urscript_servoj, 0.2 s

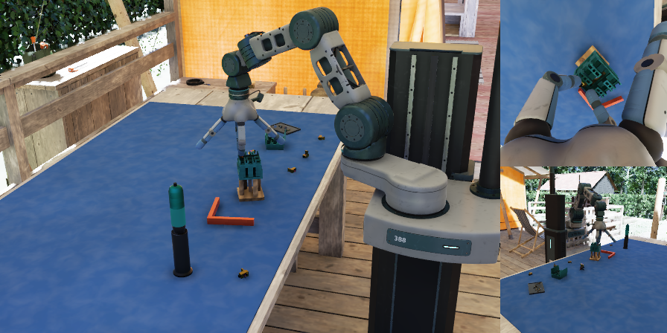R joints 119 -9 28 94 0 57 -136, -165 -536 152, 0 0 -100, 90 44 0, 19, tips 0 -19 158, 124 0 139, 0 19 158, -124 0 138. Torso joints 570. Base. Camera 1399 109 823, -85 -34 -40, -35 93 -3
servoj([2.0792, -0.1569, 0.4882, 1.6472, -0.0027, 1.0017, -2.3781])
rq_move(225)
set_thumb([0.000, -0.019, 0.158])
set_index([0.124, 0.000, 0.139])
set_middle([0.000, 0.019, 0.158])
set_ring([-0.124, 0.000, 0.138])
set_torso([0.570])
set_base([0.000, 0.000, 0.0000])

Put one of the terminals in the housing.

servoj([2.0752, -0.1584, 0.4872, 1.6529, -0.0029, 0.9994, -2.3732])
set_index([0.123, 0.000, 0.139])
set_base([0.000, 0.000, -0.0001])
